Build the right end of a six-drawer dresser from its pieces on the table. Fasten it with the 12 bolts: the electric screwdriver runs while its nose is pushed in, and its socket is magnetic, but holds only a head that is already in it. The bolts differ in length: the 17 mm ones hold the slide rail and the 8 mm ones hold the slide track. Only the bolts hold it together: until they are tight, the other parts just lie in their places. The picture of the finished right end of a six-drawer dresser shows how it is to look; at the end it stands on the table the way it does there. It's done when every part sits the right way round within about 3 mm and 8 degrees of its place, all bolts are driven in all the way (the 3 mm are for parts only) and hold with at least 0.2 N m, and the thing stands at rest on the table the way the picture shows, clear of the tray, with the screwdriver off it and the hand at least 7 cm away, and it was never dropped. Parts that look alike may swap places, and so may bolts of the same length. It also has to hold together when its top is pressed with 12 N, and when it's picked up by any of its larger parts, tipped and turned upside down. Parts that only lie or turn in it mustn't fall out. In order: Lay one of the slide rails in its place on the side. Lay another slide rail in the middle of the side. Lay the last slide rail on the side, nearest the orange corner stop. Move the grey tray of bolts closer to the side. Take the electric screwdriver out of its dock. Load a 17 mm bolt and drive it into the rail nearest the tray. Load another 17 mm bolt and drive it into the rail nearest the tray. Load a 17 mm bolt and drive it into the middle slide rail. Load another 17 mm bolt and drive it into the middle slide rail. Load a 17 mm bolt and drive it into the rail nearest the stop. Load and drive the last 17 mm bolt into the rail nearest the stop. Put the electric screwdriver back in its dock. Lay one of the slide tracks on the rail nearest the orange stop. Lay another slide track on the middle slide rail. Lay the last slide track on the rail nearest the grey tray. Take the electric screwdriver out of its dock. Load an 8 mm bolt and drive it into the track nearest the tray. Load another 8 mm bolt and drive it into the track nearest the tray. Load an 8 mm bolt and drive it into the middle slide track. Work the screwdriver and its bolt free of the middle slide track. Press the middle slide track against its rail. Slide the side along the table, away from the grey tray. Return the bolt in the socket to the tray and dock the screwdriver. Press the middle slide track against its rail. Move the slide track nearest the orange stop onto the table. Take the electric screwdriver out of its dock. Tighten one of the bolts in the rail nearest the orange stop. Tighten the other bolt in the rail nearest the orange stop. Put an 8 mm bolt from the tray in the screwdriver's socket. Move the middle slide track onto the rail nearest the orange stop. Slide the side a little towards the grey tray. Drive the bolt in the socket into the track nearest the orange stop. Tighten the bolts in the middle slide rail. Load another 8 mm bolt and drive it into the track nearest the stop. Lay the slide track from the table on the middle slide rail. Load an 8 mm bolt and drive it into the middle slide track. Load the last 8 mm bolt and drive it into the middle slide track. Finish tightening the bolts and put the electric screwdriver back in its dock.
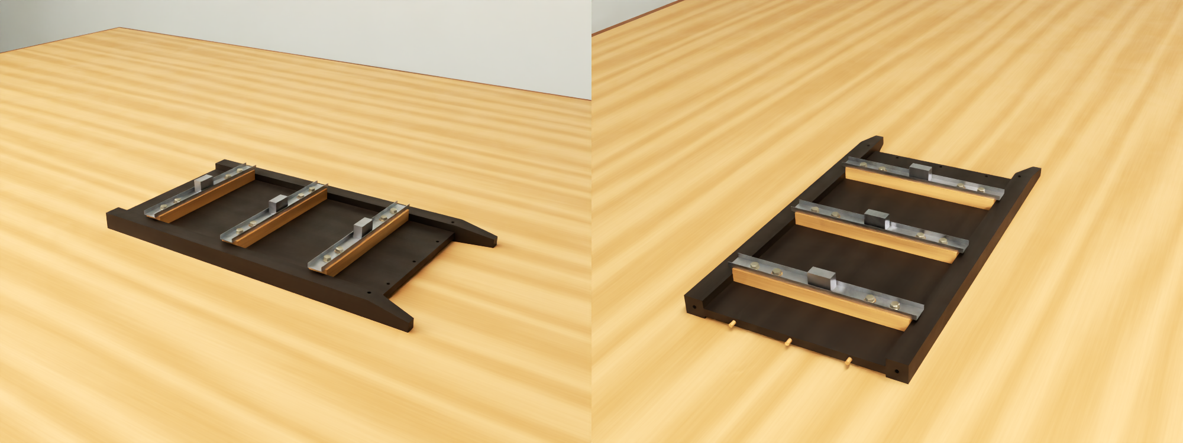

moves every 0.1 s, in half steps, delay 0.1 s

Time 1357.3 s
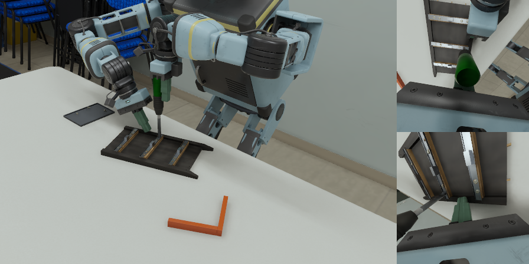C530 R468670543549585481420552530000e402619619 L482637533503600496542502591000e541581487

hold
hold
hold
hold
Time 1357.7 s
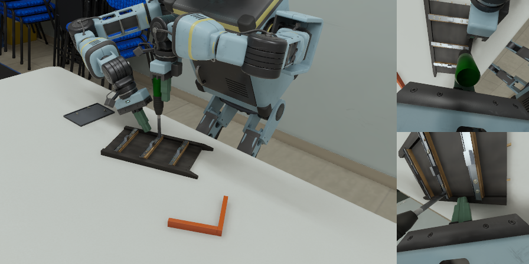C530 R468670543549585481420552530000e402619619 L482637533503600497542502591000e541581487

hold
hold
hold
hold
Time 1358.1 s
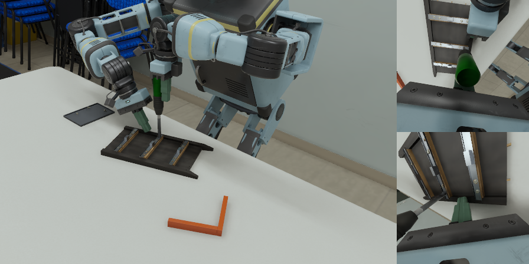C530 R468670543549585481420552530000e402619619 L482637533503600497542502591000e541581487

hold
hold
hold
hold
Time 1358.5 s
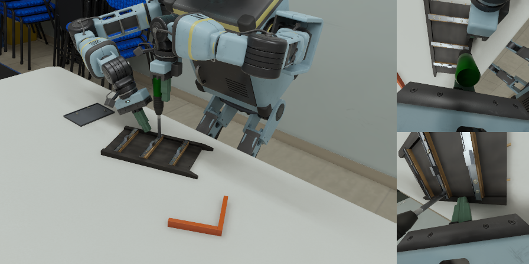C530 R468670543549585481420552530000e402619619 L482637533503600497542502591000e541581487

hold
hold
hold
hold
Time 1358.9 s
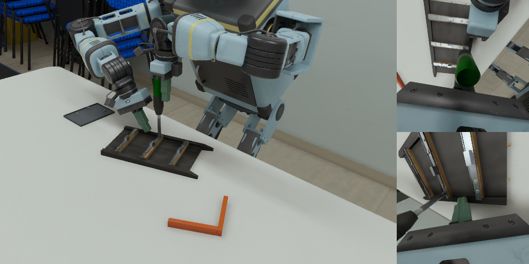C530 R468670543549585481420552530000e402619619 L482637533503600497542502591000e541581487

hold
hold
hold
hold
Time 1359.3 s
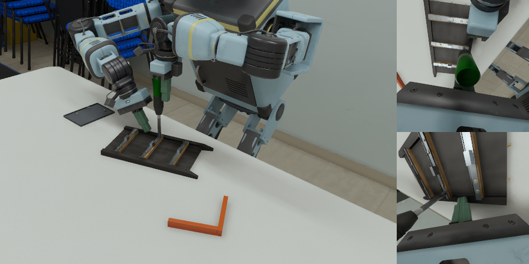C530 R468670543549585481420552530000e402619619 L482637533503600497542502591000e541581487

L496506501501496502500
R499502498500500500500 L497502500500500500500
L496500498
R499502498
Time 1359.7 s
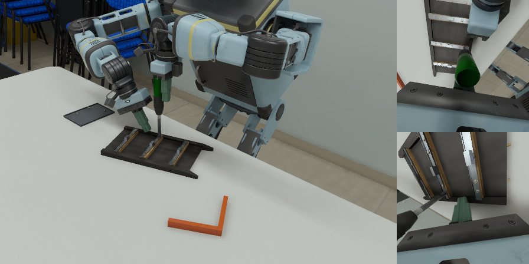C530 R468670543549585481420552530000e402619619 L482637532503600496542502591000e541581487

hold
hold
hold
hold
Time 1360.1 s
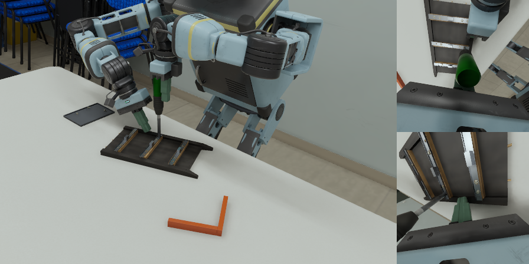C530 R468670543549585481420552530000e402619619 L482637532503600497542502591000e541581487

hold
hold
hold
L498502501
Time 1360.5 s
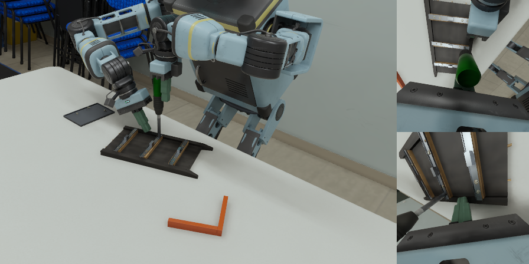C530 R468670543549585481420552530000e402619619 L482637532503600496542502591000e541581487

L501502502501496502500
L504502502501492502500
L507502502500490503500
L508502501500488503500
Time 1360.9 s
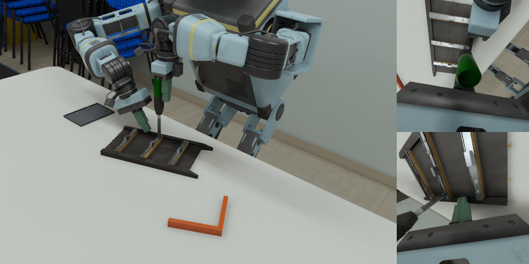C530 R468670543549585481420552530000e402619619 L483637532502600497538502592000e542581487

L507504499501488502500
L506504498501490502540
L504502499501494502540
L503500500500498500540
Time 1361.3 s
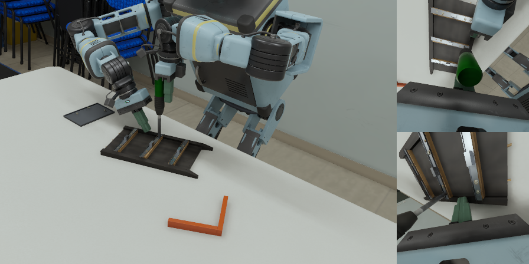C530 R468670543549585481420552530000e402619619 L484638532500600497531502595005e544582486

L500500500500498500540
L500502500500500500534
hold
hold
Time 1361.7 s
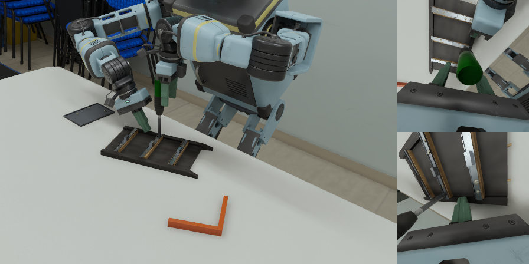C530 R468670543549585481420552530000e402619619 L484638533500600498531502595060e544582486

hold
hold
hold
hold
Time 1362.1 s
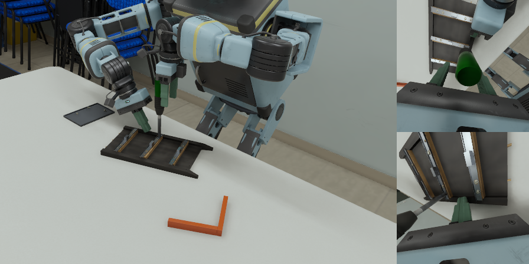C530 R468670543549585481420552530000e402619619 L484638533500600498531502595060e544582486

hold
hold
hold
hold
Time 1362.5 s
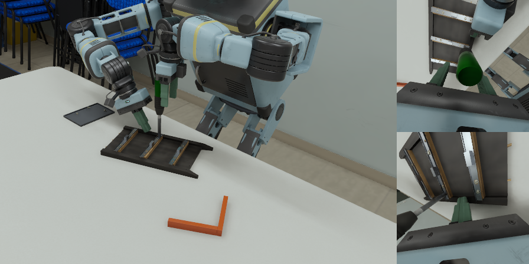C530 R468670543549585481420552530000e402619619 L484638533500600498531502595060e544582486

hold
hold
hold
hold
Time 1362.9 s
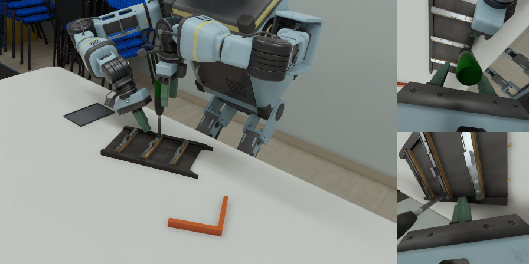C530 R468670543549585481420552530000e402619619 L484638533500600498531502595060e544582486

hold
hold
hold
hold
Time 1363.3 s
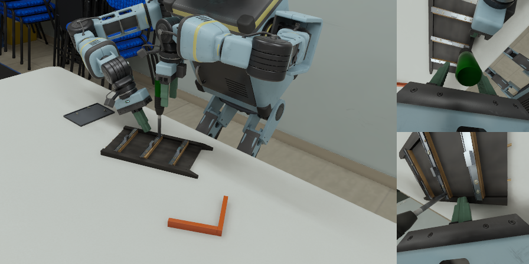C530 R468670543549585481420552530000e402619619 L484638533500600498531502595060e544582486

hold
hold
hold
hold
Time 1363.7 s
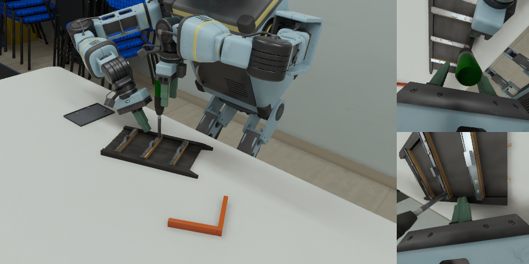C530 R468670543549585481420552530000e402619619 L484638533500600498531502595060e544582486

hold
hold
hold
hold
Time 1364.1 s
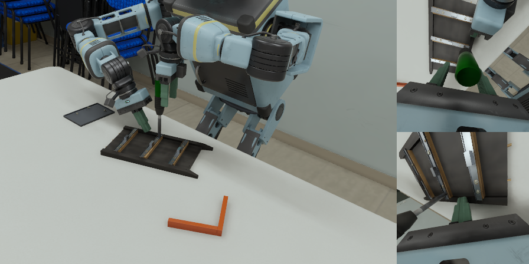C530 R468670543549585481420552530000e402619619 L484638533500600498531502595060e544582486

hold
hold
hold
hold
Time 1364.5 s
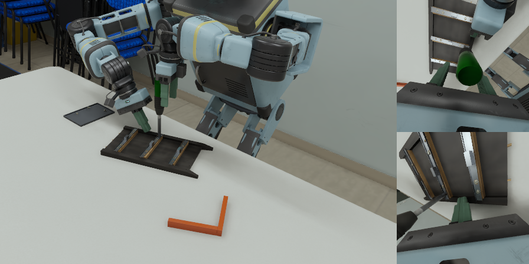C530 R468670543549585481420552530000e402619619 L484638533500600498531502595060e544582486

hold
L497500500
L491500502
L485500504
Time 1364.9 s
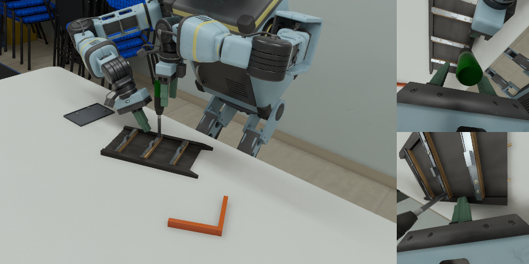C530 R468670543549585481420552530000e402619619 L484638533500600498531502595060e544582486

L484500505502500499500
L484500505
L484500505
L482500506
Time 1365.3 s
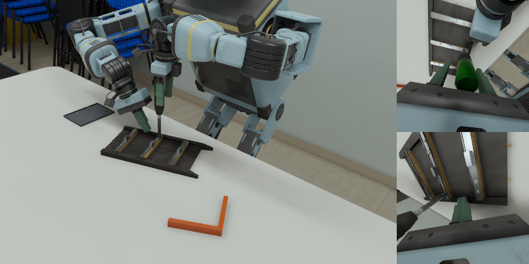C530 R468670543549585481420552530000e402619619 L480638534501600498531501595060e541582487

L482500506
L484500505
L490500503
hold
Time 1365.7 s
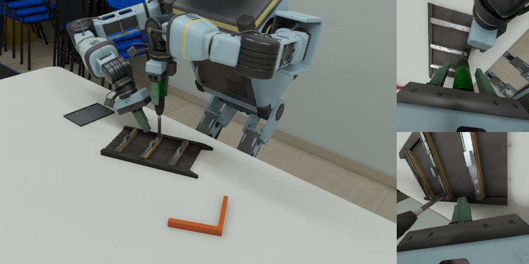C530 R468670543549585481420552530000e402619619 L477638535501600498531501595060e538582489

hold
hold
hold
hold
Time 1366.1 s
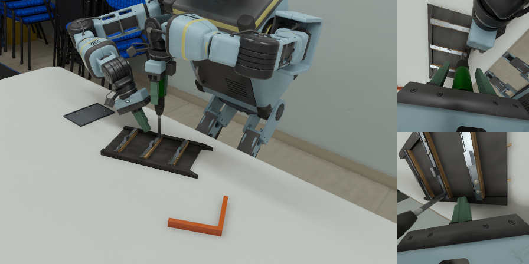C530 R468670543549585481420552530000e402619619 L477638535501600498531501595060e537582489

hold
hold
hold
hold
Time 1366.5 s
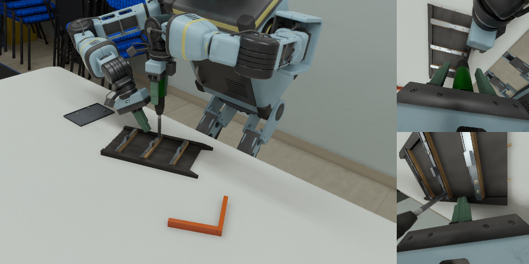C530 R468670543549585481420552530000e402619619 L477638535501600498531501595060e537582489

hold
hold
hold
hold
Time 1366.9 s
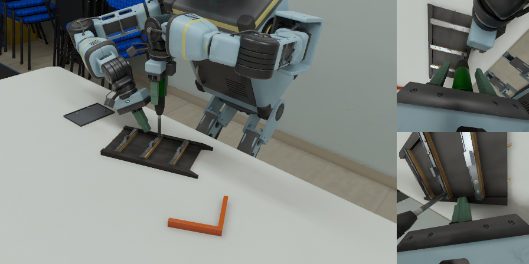C530 R468670543549585481420552530000e402619619 L477638535501600498531501595060e537582489

hold
hold
hold
hold
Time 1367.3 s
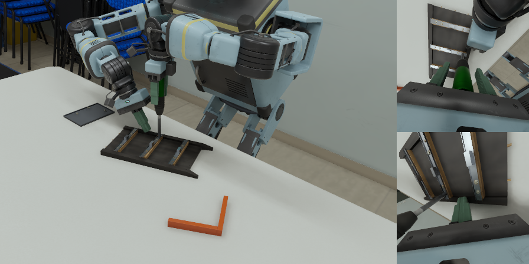C530 R468670543549585481420552530000e402619619 L477638535501600498531501595060e537582489

hold
hold
hold
hold
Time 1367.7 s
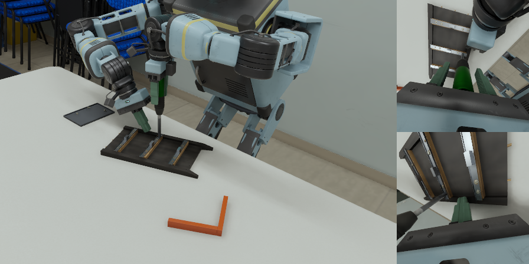C530 R468670543549585481420552530000e402619619 L477638535501600498531501595060e537582489

hold
hold
hold
hold
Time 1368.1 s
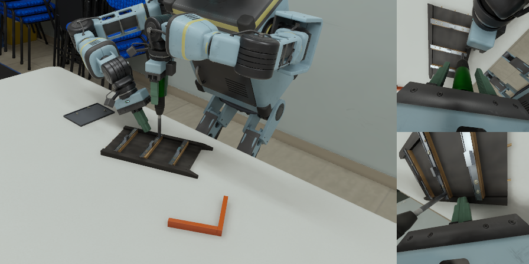C530 R468670543549585481420552530000e402619619 L477638535501600498531501595060e537582489

hold
hold
hold
hold
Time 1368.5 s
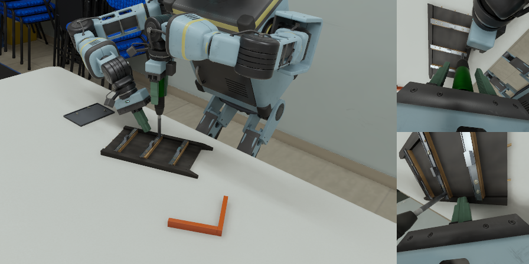C530 R468670543549585481420552530000e402619619 L477638535501600498531501595060e537582489

hold
hold
hold
hold
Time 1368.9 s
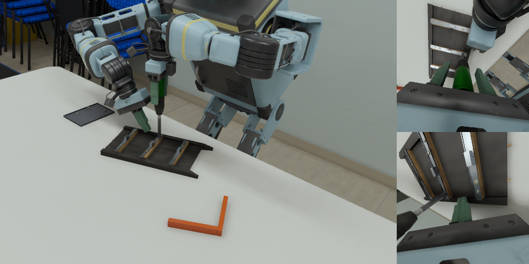C530 R468670543549585481420552530000e402619619 L477638535501600498531501595060e537582489

hold
hold
hold
hold
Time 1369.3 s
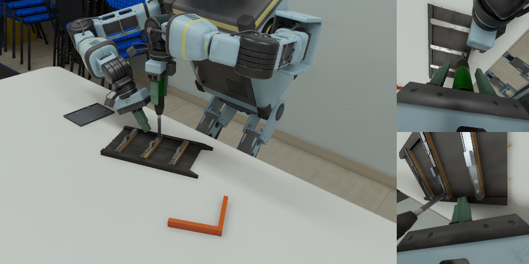C530 R468670543549585481420552530000e402619619 L477638535501600498531501595060e537582489

hold
hold
hold
hold
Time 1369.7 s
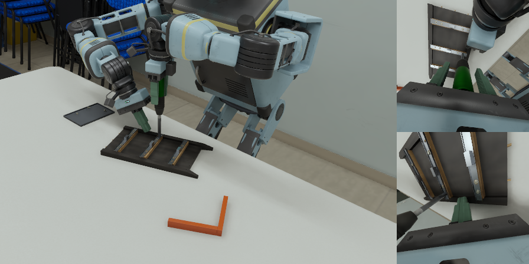C530 R468670543549585481420552530000e402619619 L477638535501600498531501595060e537582489

hold
hold
hold
hold
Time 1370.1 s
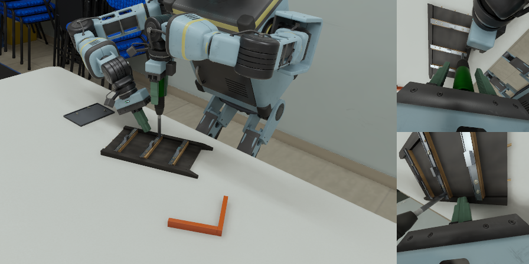C530 R468670543549585481420552530000e402619619 L477638535501600498531501595060e537582489

hold
hold
L500500500500500497480
R500504500
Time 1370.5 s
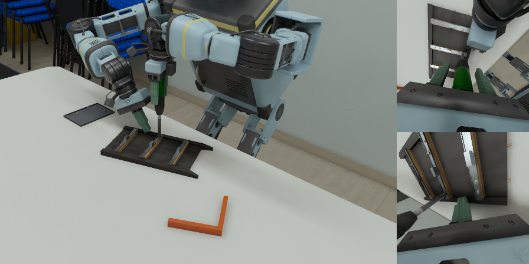C530 R468670543549585481420552530000e402619619 L477638535501600498531501595060e537582489

R500506500 L500500500500500500460
R500510500 L500500500500500500460
R500514497 L500500500500500500490
R500518497 L500500500500500500490
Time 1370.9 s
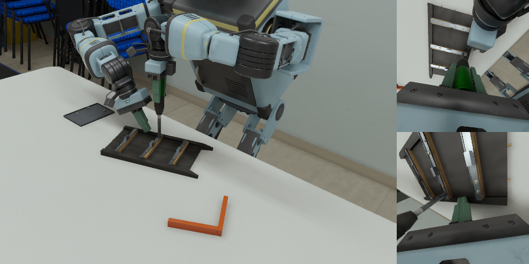C530 R468670543549585481420553530000e402619619 L477638535502600498531502595031e537582489

R500522497 L500500500501500502490
R500526500 L499498498
R500530500
R500532500
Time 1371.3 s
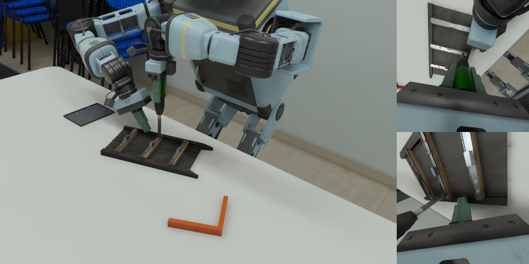C530 R468670543549585480421553529000e402619620 L477638535501600497531502595031e537582489

R500536500
hold
hold
hold
